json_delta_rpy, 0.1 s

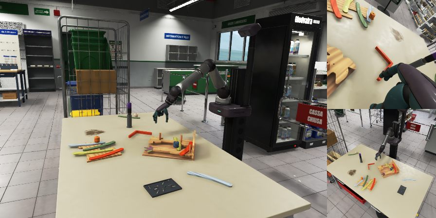R 686 124 124, -10 4 -99, 90 -43 -10, 65, tips 15 14 126, 23 93 128, 6 94 126, -10 41 62, -21 39 56. Base. Camera 1309 1610 573, -38 -90 -22, -92 38 3

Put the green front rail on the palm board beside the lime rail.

{"arm": {"position": {"x": 2.0, "y": -22.4, "z": 1.4}, "rotation": {"roll": -0.1, "pitch": 0.1, "yaw": 0.0}, "grip": 0.58, "thumb": {"thumb_x": 0.0, "thumb_y": 1.5, "thumb_z": -0.3}, "index": {"index_x": 0.0, "index_y": -2.3, "index_z": -0.5}, "middle": {"middle_x": 0.0, "middle_y": -1.9, "middle_z": 0.3}, "ring": {"ring_x": 0.0, "ring_y": 0.0, "ring_z": -1.7}}}
